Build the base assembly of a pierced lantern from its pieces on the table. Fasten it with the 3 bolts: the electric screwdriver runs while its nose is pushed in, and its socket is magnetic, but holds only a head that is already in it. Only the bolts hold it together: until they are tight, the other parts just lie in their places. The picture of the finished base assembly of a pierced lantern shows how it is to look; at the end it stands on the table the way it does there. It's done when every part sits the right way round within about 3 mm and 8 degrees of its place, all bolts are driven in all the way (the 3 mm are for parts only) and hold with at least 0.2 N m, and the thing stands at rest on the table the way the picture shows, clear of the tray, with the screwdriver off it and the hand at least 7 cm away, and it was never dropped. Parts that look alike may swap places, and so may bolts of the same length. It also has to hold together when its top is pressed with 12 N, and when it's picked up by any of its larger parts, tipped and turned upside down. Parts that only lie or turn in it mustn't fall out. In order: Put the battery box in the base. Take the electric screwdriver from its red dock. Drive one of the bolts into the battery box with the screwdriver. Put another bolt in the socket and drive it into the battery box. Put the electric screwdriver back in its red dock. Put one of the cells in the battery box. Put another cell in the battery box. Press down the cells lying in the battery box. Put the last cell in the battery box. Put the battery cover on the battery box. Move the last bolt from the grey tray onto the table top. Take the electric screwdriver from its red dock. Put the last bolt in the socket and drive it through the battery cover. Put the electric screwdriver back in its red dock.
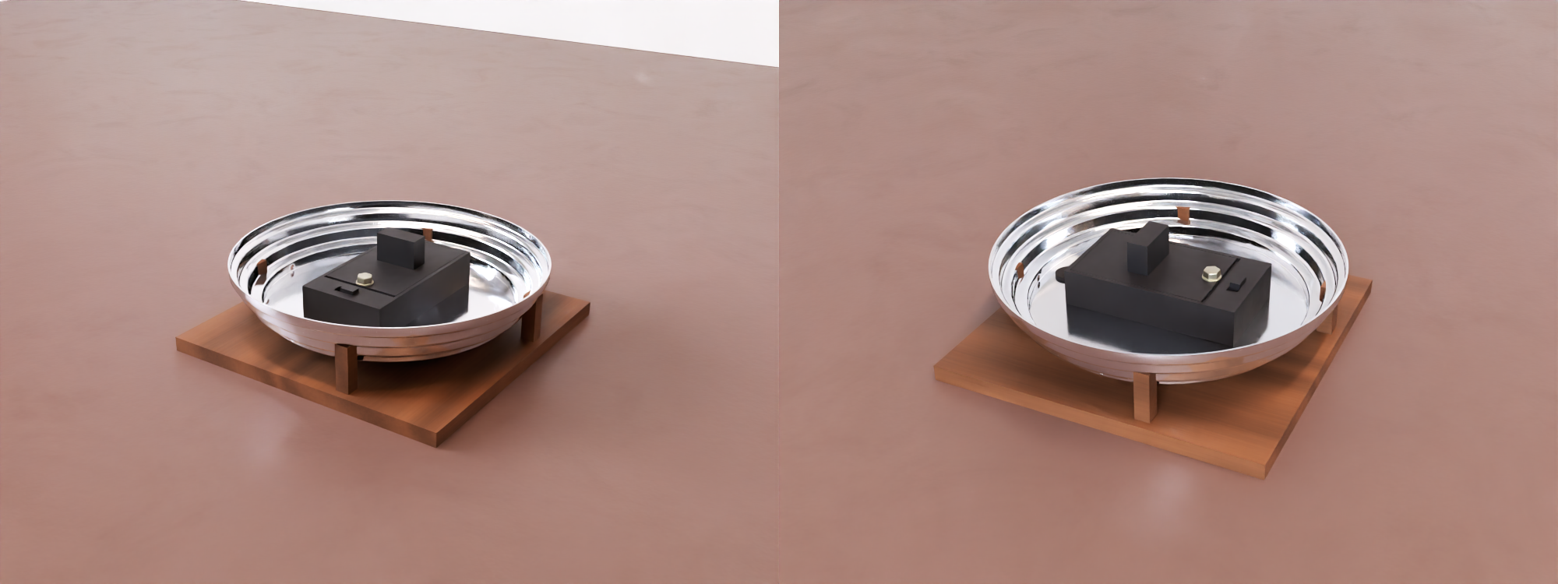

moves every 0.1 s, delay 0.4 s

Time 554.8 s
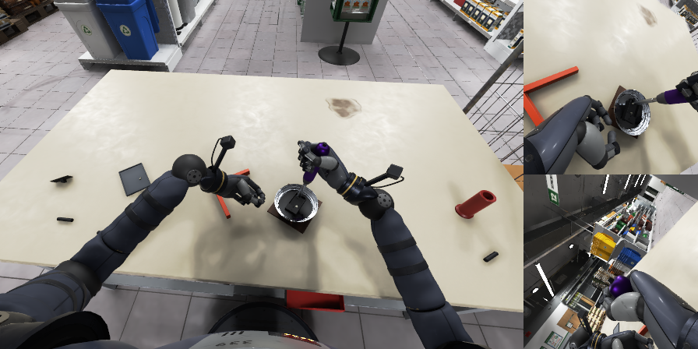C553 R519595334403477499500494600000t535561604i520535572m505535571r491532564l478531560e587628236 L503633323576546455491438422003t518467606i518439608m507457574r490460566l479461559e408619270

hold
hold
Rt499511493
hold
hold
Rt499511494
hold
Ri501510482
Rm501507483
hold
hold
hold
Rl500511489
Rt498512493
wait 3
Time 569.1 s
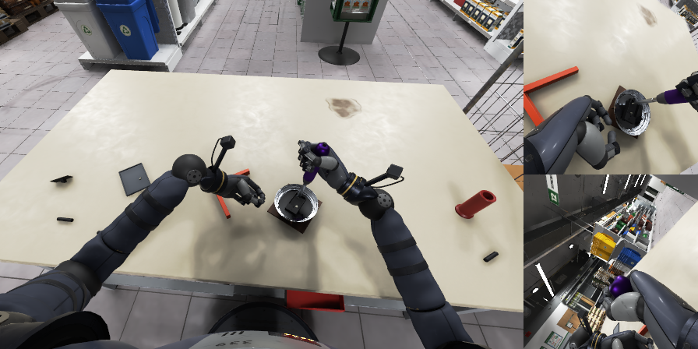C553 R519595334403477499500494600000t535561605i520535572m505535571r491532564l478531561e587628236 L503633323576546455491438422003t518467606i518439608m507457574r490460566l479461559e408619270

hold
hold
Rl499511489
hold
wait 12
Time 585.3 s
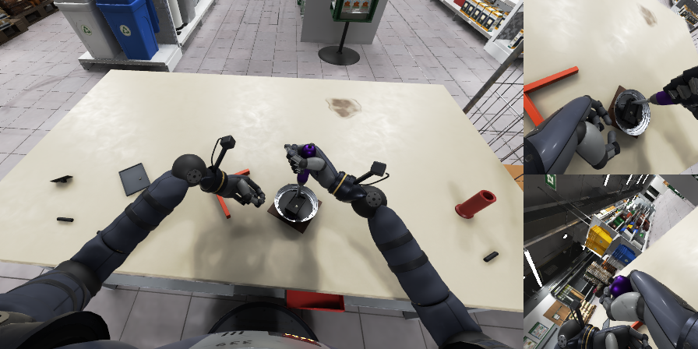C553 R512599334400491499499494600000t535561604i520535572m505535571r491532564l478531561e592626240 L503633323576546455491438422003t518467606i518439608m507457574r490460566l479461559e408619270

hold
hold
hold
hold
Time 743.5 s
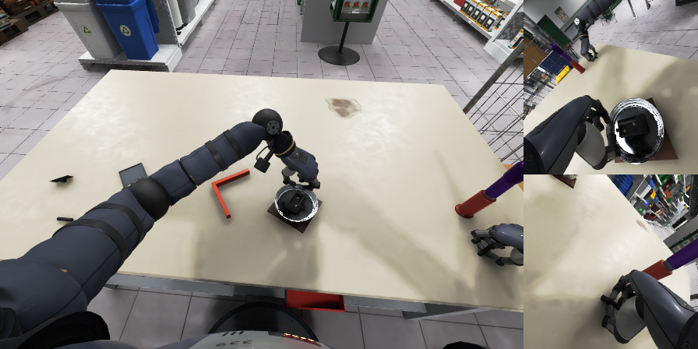C553 R651652294500600500459500591002t518534606i518559608m507543573r490540565l479539559e619602210 L528635337500600500405500530008t517470606i518436608m506457574r490460566l479461559e441599305

Ri499500500
hold
hold
hold
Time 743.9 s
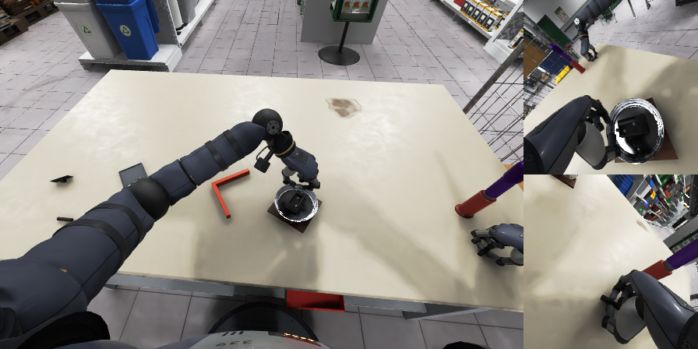C553 R651652294500600500459500591003t518534606i518560608m507544574r490540566l479539560e619602210 L528635337500600500405500530008t517470606i518436608m506457574r490460566l479461559e441599305

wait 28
Ri500500501
hold
hold
hold
hold
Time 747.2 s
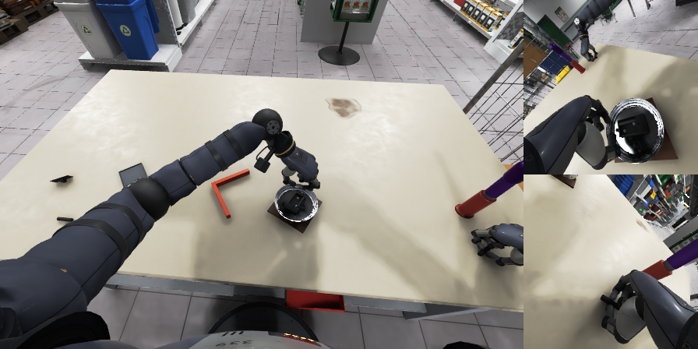C553 R651652294500600500459500591003t518534606i518560608m507544574r490540566l479539560e619602210 L528635337500600500405500530008t517470606i518436608m506457574r490460566l479461559e441599305

hold
Ri499501500
hold
hold
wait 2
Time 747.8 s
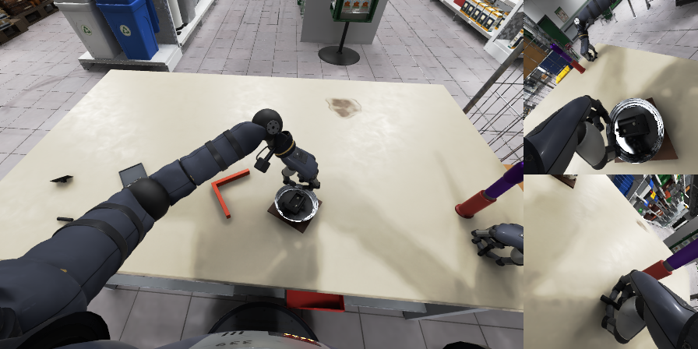C553 R651651295500600500459500591003t518534606i518559608m507544574r490540566l479539560e619602210 L528635337500600500405500530008t517470606i518436608m506457574r490460566l479461559e441599305

hold
hold
hold
hold
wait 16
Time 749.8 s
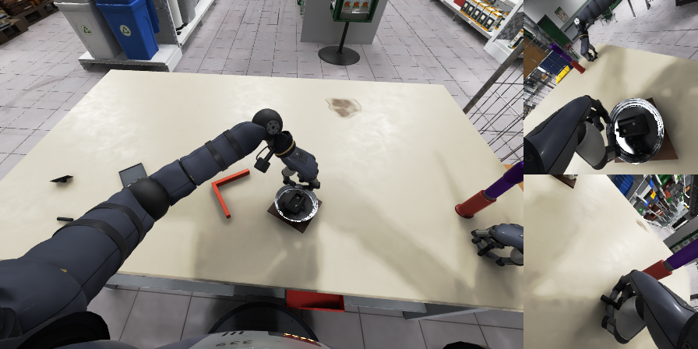C553 R651652294500600500459500591003t518534606i518560608m507544574r490540566l479539560e619602210 L528635337500600500405500530008t517470606i518436608m506457574r490460566l479461559e441599305

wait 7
Ri499500500
Ri499500500
Ri500500499
hold
Ri499500500
Ri500500501
hold
R501500501t500503500i500497500
Rt500505500i501495500
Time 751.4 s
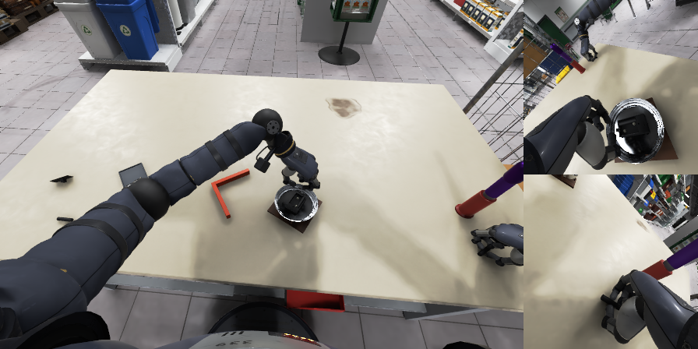C553 R651652294500600500459500591003t518534606i518560607m507544574r490540566l479539560e619602210 L528635337500600500405500530008t517470606i518436608m506457574r490460566l479461559e441599305

R500500500
Rt500499499i500499499
Rt500501498i500498498m500500498r500501498l500500499
Rt500502497i500497497m500500497r500500497l500500497
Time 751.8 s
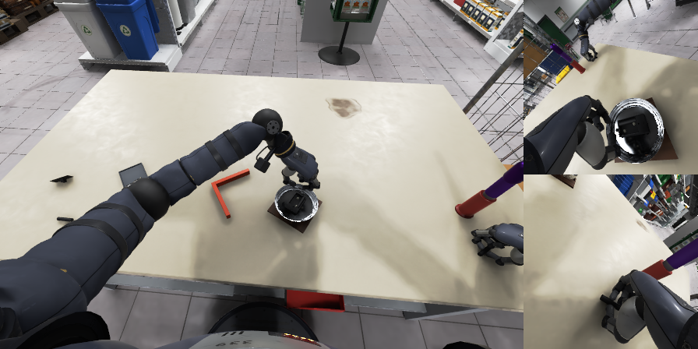C553 R651652295500600500459500591000t518536607i518558608m507544574r490540566l479539560e620602210 L528635337500600500405500530008t517470606i518436608m506457574r490460566l479461559e441599305

Rt501504498m500500497
Ri501497499m500500497r500500497
Rm500500497r500500497l501501498
R500499500t500503499m500500497l501501498
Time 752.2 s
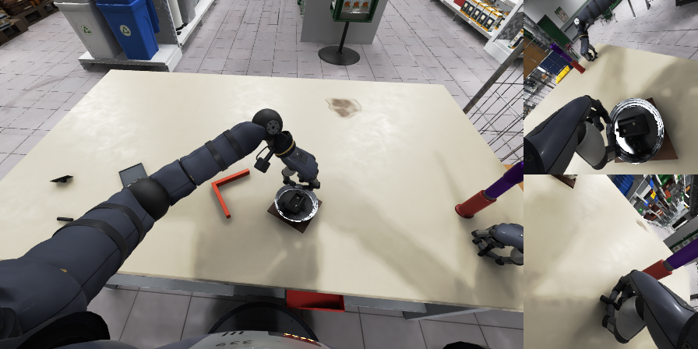C553 R651652295500600500459500591000t518536606i519557607m507544572r490540564l479539558e619602210 L528635337500600500405500530008t517470606i518436608m506457574r490460566l479461559e441599305

R500497500i500497499m500500497r500500497l500501498
R499492499m500500497l500500498
R499487499m500500497r500501498l500500498
R499486499r500501498l500501498
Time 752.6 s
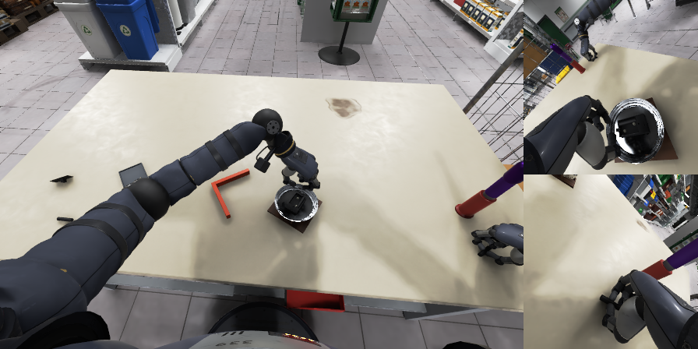C553 R651652295500600500459500591000t518536606i519557607m507544568r490540561l479540555e619602210 L528635337500600500405500530008t517470606i518436608m506457574r490460566l479461559e441599305

R500488500
R500494500i501496498r500501499
hold
Rr499501499
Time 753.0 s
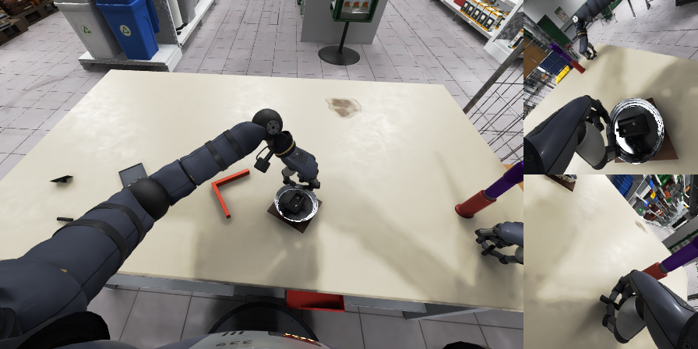C553 R651648294500600500459500591000t518536606i519557608m507544565r490541559l479540553e620601209 L528635337500600500405500530008t517470606i518436608m506457574r490460566l479461559e441599305

hold
hold
hold
hold
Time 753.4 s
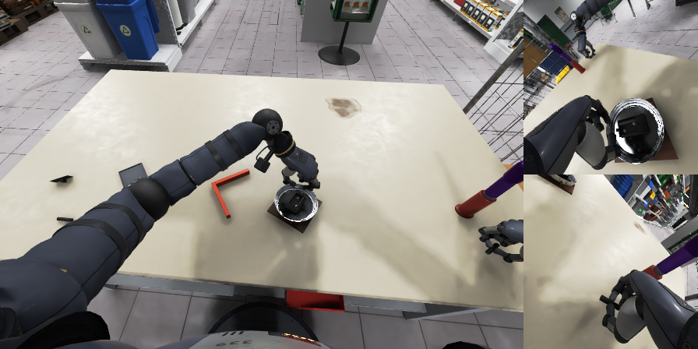C553 R651646294500600500459500591000t518536606i519556608m507544565r490542557l478541552e620600209 L528635337500600500405500530008t517470606i518436608m506457574r490460566l479461559e441599305

hold
hold
hold
Rt501503499
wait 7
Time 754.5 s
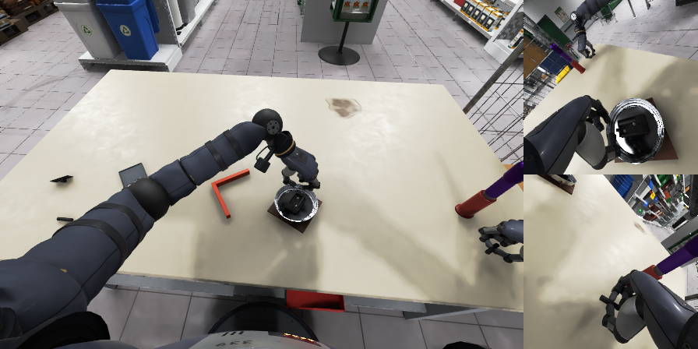C553 R651646294500600500459500591000t518536606i519556608m507544565r490542557l478541552e620600209 L528635337500600500405500530008t517470606i518436608m506457574r490460566l479461559e441599305

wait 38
Rt501503499
hold
hold
hold
hold
hold
hold
hold
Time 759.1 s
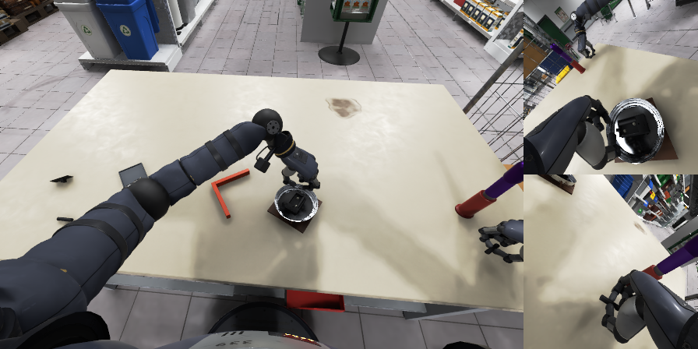C553 R651646294500600500459500591000t519536606i519556607m507544565r490542557l478541552e620600209 L528635337500600500405500530008t517470606i518436608m506457574r490460566l479461559e441599305

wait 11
Rt500503499
hold
hold
hold
hold
hold
hold
hold
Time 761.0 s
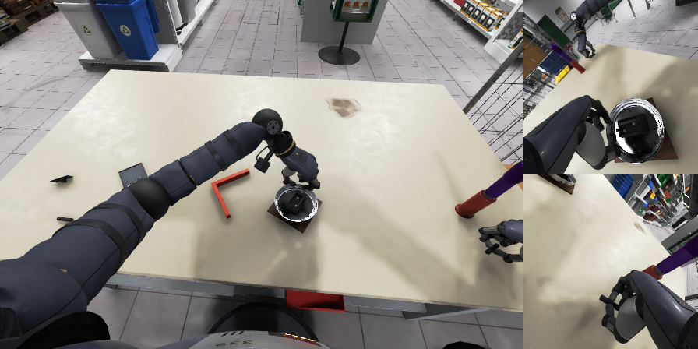C553 R651646294500600500459500591000t518536606i519556607m507544565r490542557l478541552e620600209 L528635337500600500405500530008t517470606i518436608m506457574r490460566l479461559e441599305

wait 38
R497497501 L499497501500501500500
R493494502 L497493504500503499500
R487490505500498500500 L493486509500507497500
R480488508 L488480514500511495500
R471487511500497500500 L482475520500515494500
R462487512500495501500 L476473525499519492500
R457487514500495501500 L472473529499521491500
R455489516500495500500 L471476532500522491500
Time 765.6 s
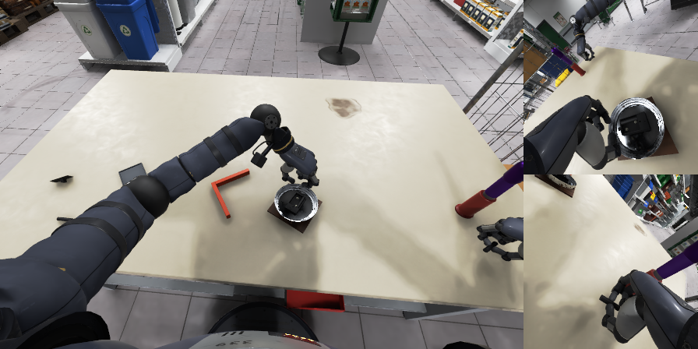C553 R647643296500600500458500591000t518536606i519556607m507544565r490542557l478541552e620600208 L527631339502600500407502536008t517470606i518436608m506457574r490460566l479461559e441598307

R453490517500494500500e504498508 L474480529500520492500
R451490517500494501500 L479485524500517494500
R451490518500494501500 L484491519500512496500
R452491519500494501500 L489494513500508497500
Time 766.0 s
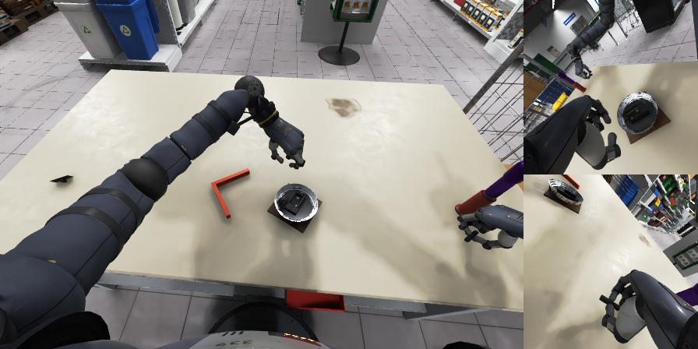C553 R630637302500600500452500587000t518536606i519556607m507544565r490542557l478541552e620600209 L516619351515599496423514562008t517470606i518436608m506457574r490460566l479461559e443585313

R450493518500495500500 L493497507
R448495516501495500500 L497499503
R448496514501494501500
R450497513500494501500e492513528
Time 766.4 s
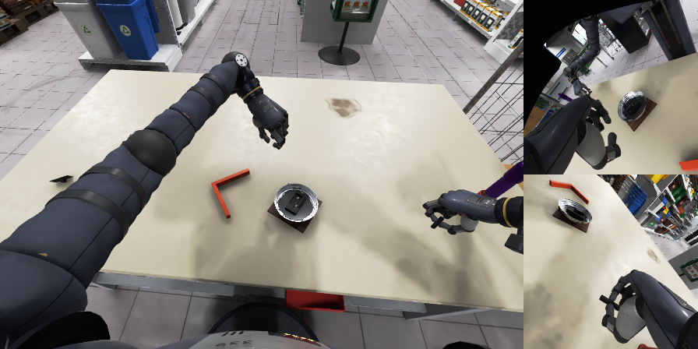C553 R611633309500600499445501583000t518536606i519556607m507544565r490542557l478541552e622599214 L508613360523597492439521577008t517470606i518436608m506457574r490460566l479461559e450576317

R451498514500494501500
R450499515501495501500
R450500516501495501500 L500500500500501500500
R451501516500494500500
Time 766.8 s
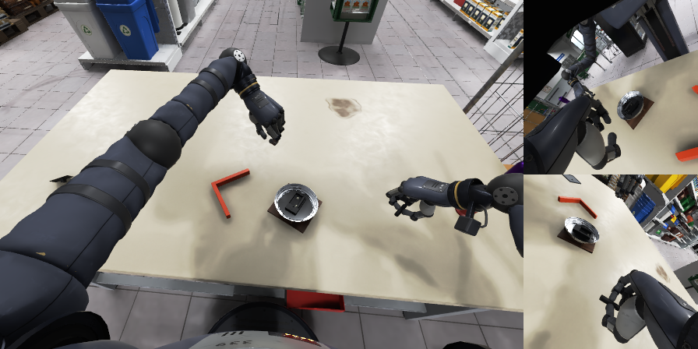C553 R587631317500600499437501578000t518536606i519556607m507544565r490542557l478541552e622602228 L507612362524597491442521579008t517470606i518436608m506457574r490460566l479461559e452572318

R452502517500494500500 L500500500500500500500
R452503518500494501500e470517535
R454505517500495501500
R457508514501495500500
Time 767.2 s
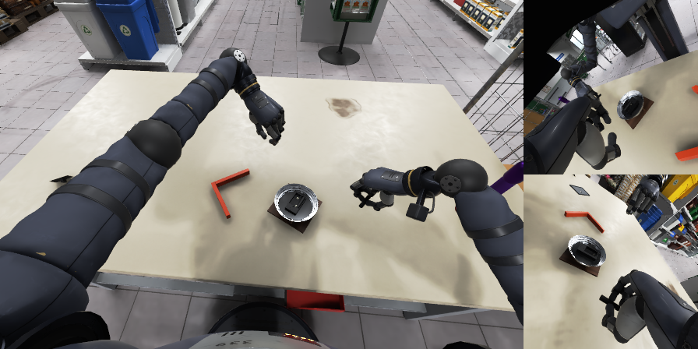C553 R565631324499600499431500572000t518536606i519556607m507544565r490542557l478541552e614609243 L507612362524597491443521579008t517470606i518436608m506457574r490460566l479461559e453572318

R464510511501496500500
R471511509500497500500
R479510506500498501500
R487509504
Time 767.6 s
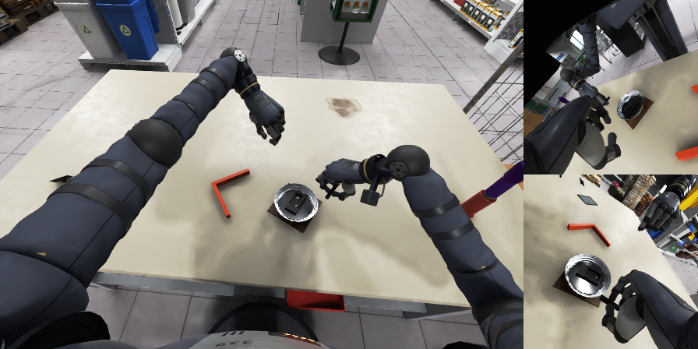C553 R547632331499600498425500567000t518536606i519556607m507544565r490542557l478541552e605614255 L507612362523597491442521579008t517470606i518436608m506457574r490460566l479461559e453572317

R494506501
hold
R500500500
hold
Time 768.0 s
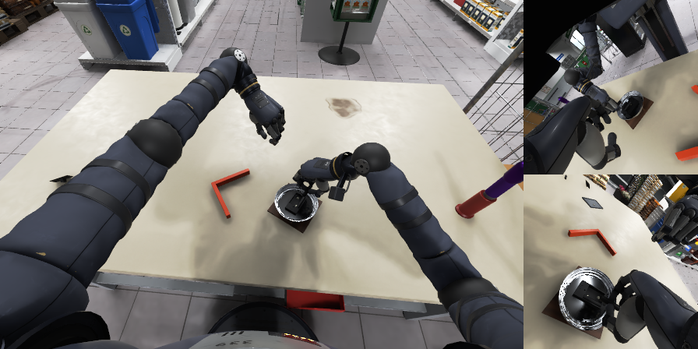C553 R534637335499600498422501563000t518536606i519556607m507544565r490542557l478541552e596617262 L507612362523597491442521579008t517470606i518436608m506457574r490460566l479461559e453572318

hold
hold
hold
hold
hold
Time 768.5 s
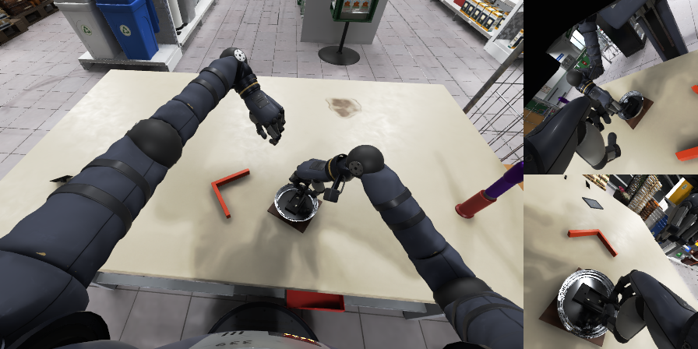C553 R532638335499600499422500563000t518536606i519556607m507544565r490542557l478541552e595618262 L507612362523597491442521579008t517470606i518436608m506457574r490460566l479461559e453572318

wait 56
Rt501504499
hold
hold
hold
hold
hold
hold
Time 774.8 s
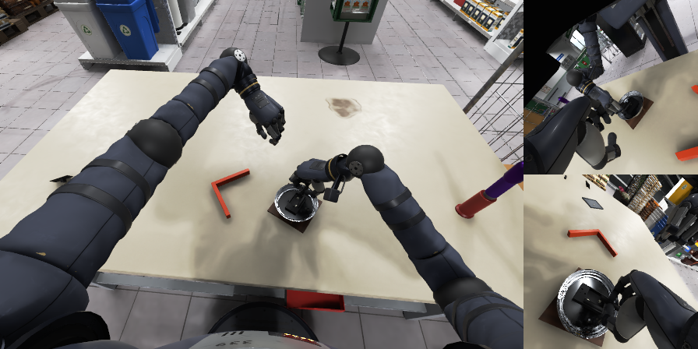C553 R532638335499600499422500563000t519536607i519556607m507544565r490542557l478541552e595618262 L507612362523597491442521579008t517470606i518436608m506457574r490460566l479461559e453572318

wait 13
Rt500504498
hold
hold
hold
hold
hold
hold
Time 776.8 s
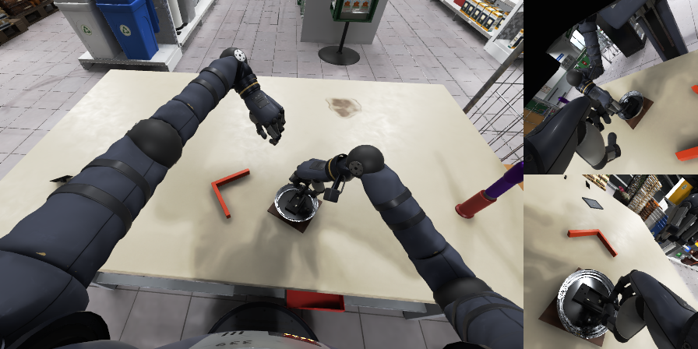C553 R532638335499600499422500563000t519536606i519556608m507544565r490542557l478541552e595618262 L507612362523597491442521579008t517470606i518436608m506457574r490460566l479461559e453572318

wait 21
R498502499499499500500
R494504498497499502500
R490506497495499504500
R486508496493498505500
R488509496494498504500
R493509498496499503500
R497508500
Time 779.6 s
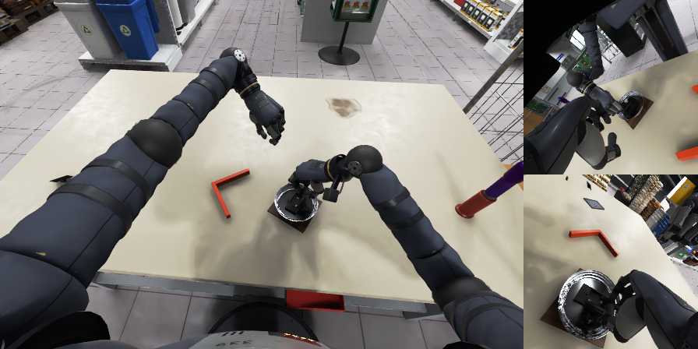C553 R531639335498600497422500562000t519536606i519556608m507544565r490542557l478541552e594618262 L507612362523597491442521579008t517470606i518436608m506457574r490460566l479461559e453572318

R499505501
R500503502501500499500
R500502502502500499500
R500501501503500498500
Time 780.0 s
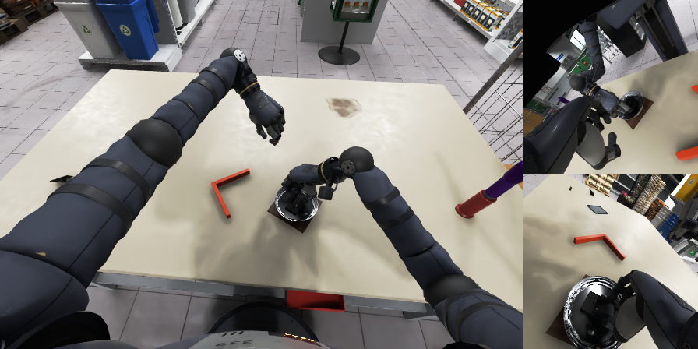C553 R526643333492599488420501560000t519536606i519556608m507544565r490542557l478541552e591619263 L507612362524597491442521579008t517470606i518436608m506457574r490460566l479461559e453572318

R500501500504500497500
R500501500504500497500 L500500500
R500501500503500498500
hold
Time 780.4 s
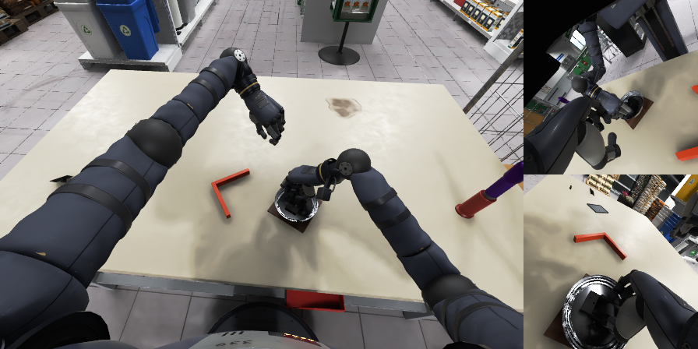C553 R526645334492599489420500560000t519536606i519556607m507544565r490542557l478541552e591619263 L507612362523597491442521579008t517470606i518436608m506457574r490460566l479461559e453572318

hold
R500501500500500499500
hold
hold
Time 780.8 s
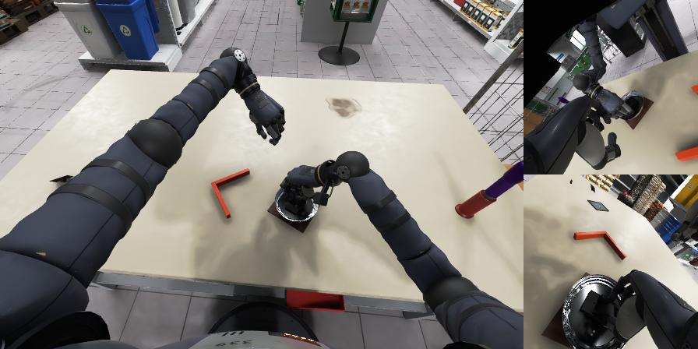C553 R526645334496600495420500560000t519536606i519556607m507544565r490542557l478541552e591620262 L507612362524597491442521579008t517470606i518436608m506457574r490460566l479461559e453572318

Ri500497499
hold
hold
Rt500502499i501498499
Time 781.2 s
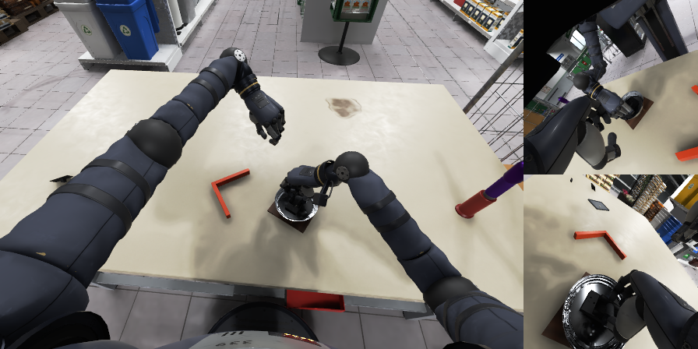C553 R526645334497600495420501560000t519536606i519556607m507544565r490542557l478541552e591620262 L507612362524597491442521579008t517470606i518436608m506457574r490460566l479461559e453572318

Rt500501500i500499500
Rt500499500i500501500
Rt500498500i499502500
Rt500497500i499504500
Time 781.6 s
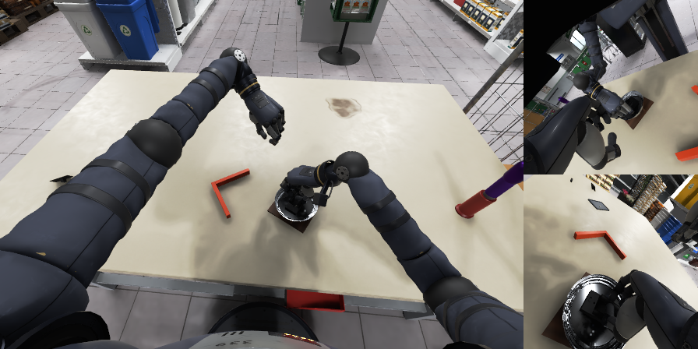C553 R526645334497600495420500560000t519536606i519556607m507544565r490542557l478541552e591620262 L507612362524597491442521579008t517470606i518436608m506457574r490460566l479461559e453572318

Rt500496500i499506500r500500501
Ri499507501m500499505r500500502l500500502
R500500500t499498500i499504501m500500506r500498506l500500503
R500499500m500500506l500499504
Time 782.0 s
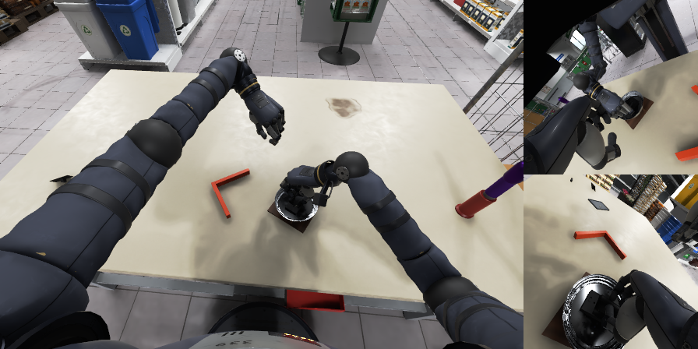C553 R526645334497600495420501560002t519534607i519558607m507544565r490542557l478541552e591620262 L507612362523597491442521579008t517470606i518436608m506457574r490460566l479461559e453572318

R501496500m500500505r500500504l500500503
R503490500r500500502l501498503
R508483501502501499500r500500502l501499503
R512479502503502499500r500500502
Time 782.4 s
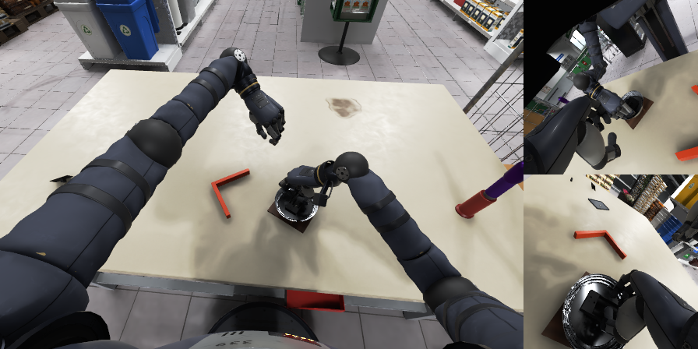C553 R526645334497600495420501560008t518531607i518564608m507544570r490541561l478541554e591620262 L507612362523597491442521579008t517470606i518436608m506457574r490460566l479461559e453572318

R513483502502502499500m499500501r500500502
R511488502501502498500
R506494502501501499500
hold
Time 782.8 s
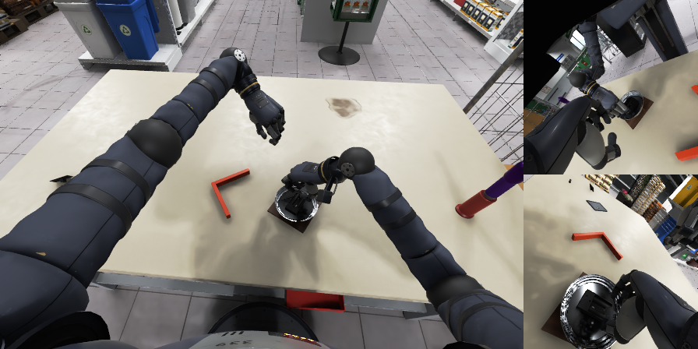C553 R528640335498600497421500561008t518530607i518564608m507543573r490540565l479539558e592618262 L507612362524597491442521579008t517470606i518436608m506457574r490460566l479461559e453572318

hold
hold
hold
hold
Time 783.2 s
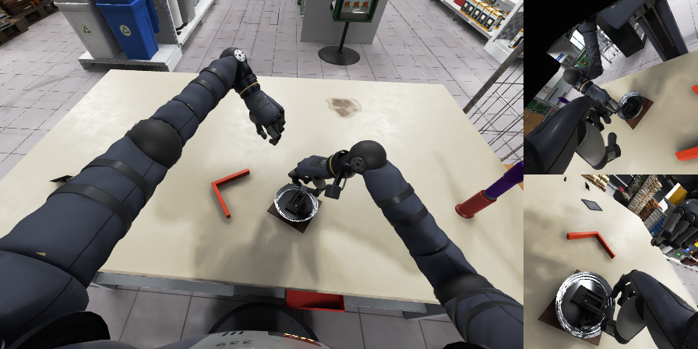C553 R532635336499600499422500563008t518530607i518564608m506543574r490540566l479540559e595617263 L507612362523597491442521579008t517470606i518436608m506457574r490460566l479461559e453572318

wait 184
Rt500502498i499501504
Rt500506494i499496511
Rt502512485i500487515
Rt503511480i500485512l499499500
Rt503508481i501486505
hold
hold
Rt500500497
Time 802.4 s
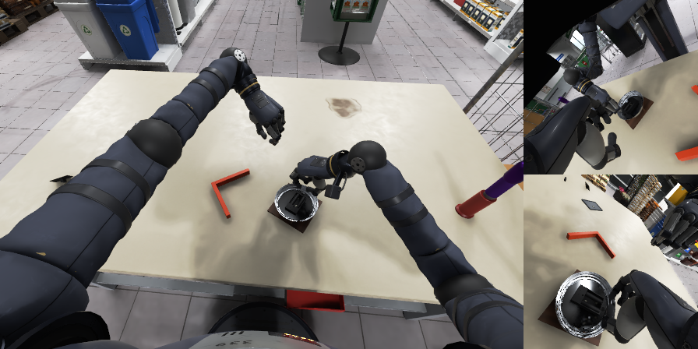C553 R532635336499600499422500562000t519539597i517559623m506543574r490540566l479539559e595617263 L507612362523597491442521579008t517470606i518436608m506457574r490460566l479461559e453572318

hold
Rt500500499
hold
hold
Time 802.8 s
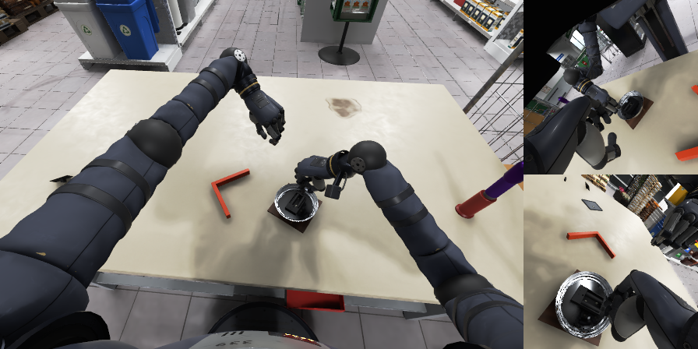C553 R532635336499600499422500562000t521544582i517548625m506543574r490540566l478539559e595617263 L507612362523597491442521579008t517470606i518436608m506457574r490460566l479461559e453572318

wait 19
R500498500500502500500
R500495499500506500500
R500493498500511500500
R501492496500516500500e493507493
R501491494500522499500
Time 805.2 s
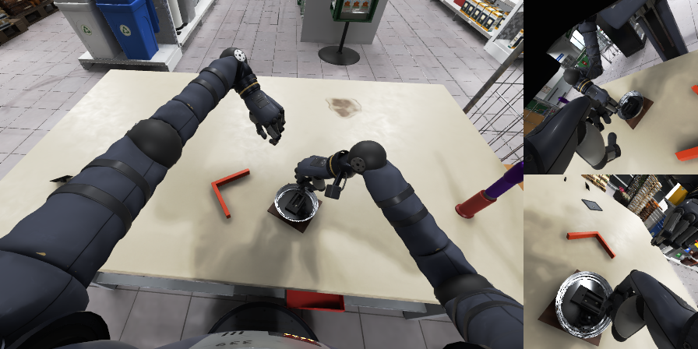C553 R532635336499600499423500563000t521544580i517548625m506543574r490540566l478539559e595617263 L507612362523597491442521579008t517470606i518436608m506457574r490460566l479461559e453572318

R500491493500527499500
R500492492500530499500
R500492491500531500500
R500494490500532499500
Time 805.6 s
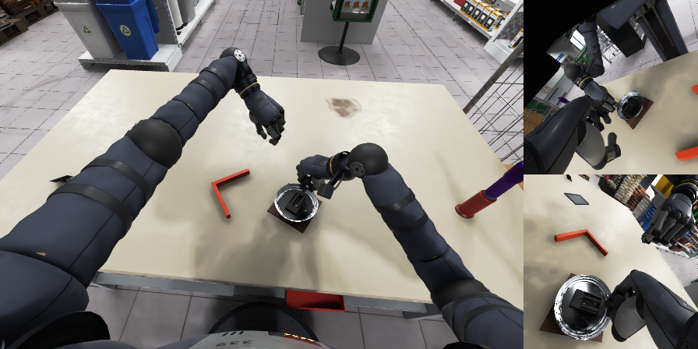C553 R532632334499600499440500580000t521544580i517548625m506543574r490540566l478539559e592619261 L507612362523597491442521579008t517470606i518436608m506457574r490460566l479461559e452572318

R500495490500532499500
R500497490500532499500
R501498490499532499500
R501502490499530499500
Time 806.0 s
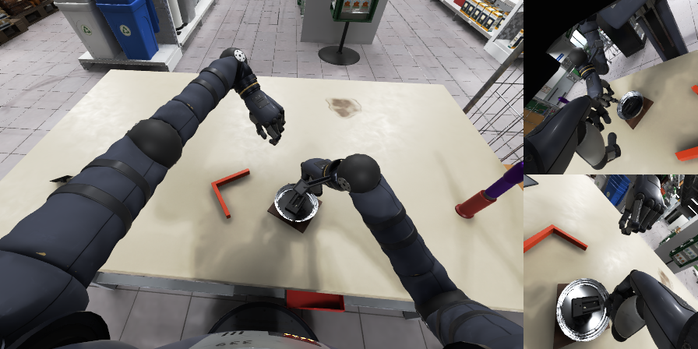C553 R533629330499600500482500598000t521544580i517548625m506543574r490540566l478539559e584624258 L507612362523597491442521579008t517470606i518436608m506457574r490460566l479461559e453572318

R500505490500528499500
R500507492500524499500e473506494
R501506495499519499500e465508487
R501506496499512499500e470507487
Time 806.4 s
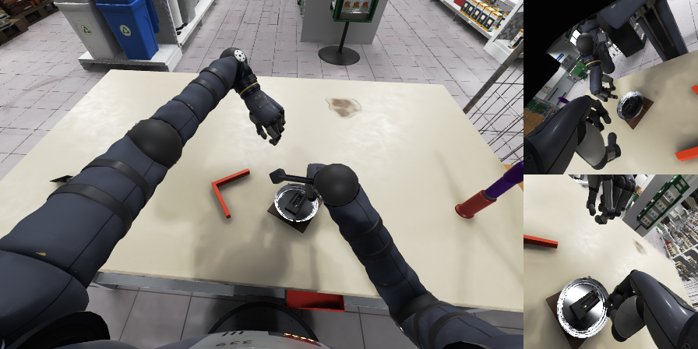C553 R533628326499600500529500596000t521544580i517548625m506543574r490540566l478539559e573628257 L507612362523597491442521579008t517470606i518436608m506457574r490460566l479461559e453572318

R500505497500507499500
R500503499500504499500
hold
hold
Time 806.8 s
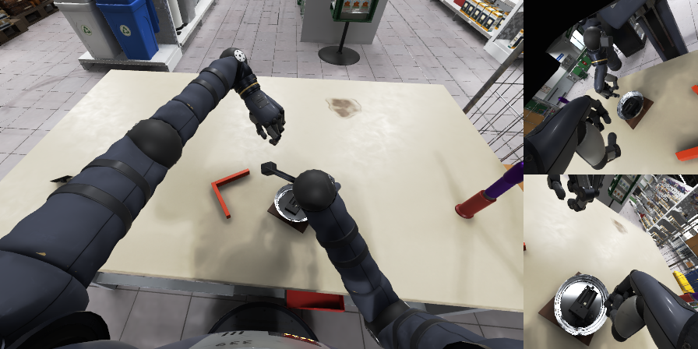C553 R533631323499600500556501583000t521544580i517548625m506543574r490540566l478539559e560631253 L507612362524597491442521579008t517470606i518436608m506457574r490460566l479461559e453572318

hold
hold
hold
hold
hold
